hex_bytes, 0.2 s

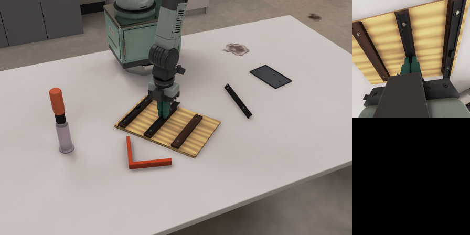R -24 846 1079, 1 100 0, -88 1 48, 8. Camera 884, 1 63 78, 100 -2 0

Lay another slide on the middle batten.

800800800800800800AF3
